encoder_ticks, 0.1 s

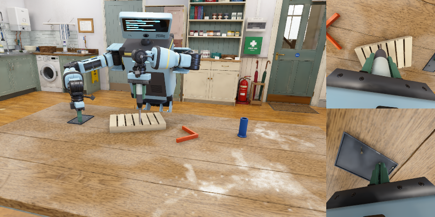R joints 102 46 -86 89 78 -82 88, 551 -281 15, -1 0 -100, 70 71 0, 2. L joints 124 23 -86 79 94 -96 58, 577 111 200, -1 -1 -100, 1 -100 1, 35. Torso joints 376. Base. Camera 1623 489 491, -93 -22 -31, -24 97 2
3211,2569,1069,3061,2941,1120,3053,2,3457,2306,1065,2950,3113,956,2703,35,376,0,0,2048

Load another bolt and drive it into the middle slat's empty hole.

3211,2569,1069,3062,2941,1120,3053,0,3457,2307,1065,2953,3112,955,2703,25,376,0,0,2048
